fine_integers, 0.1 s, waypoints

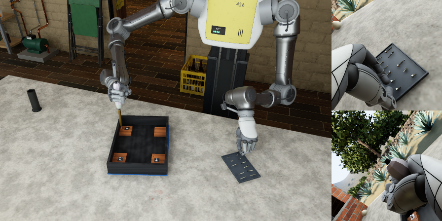R 574 -312 230, 17 98 4, 98 -17 4, 0, tips 23 65 114, 22 44 70, 5 43 70, -11 39 64. L 549 159 30, 2 -4 -100, -89 -45 0, 0, tips 18 -39 123, 19 -62 124, 7 -46 80, -11 -43 71. Base. Camera 1455 127 863, -77 -25 -59, -32 95 0
57394,-31238,22954,-12842,-11269,-13838,0,2272,6495,11441,2202,4370,6998,546,4303,6954,-1075,3929,6449,54886,15880,2979,26579,-16345,590,0,1780,-3943,12256,1874,-6241,12401,650,-4649,7977,-1096,-4316,7130,0,0,0

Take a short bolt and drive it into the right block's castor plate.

57353,-31276,22744,-12894,-11310,-13806,0,2404,6890,11107,2213,4957,6216,533,5013,6372,-1131,4652,5701,54884,15883,2975,26493,-16506,600,0,1769,-3991,12256,1855,-6216,12388,676,-4648,7959,-1099,-4332,7053,1,77,0
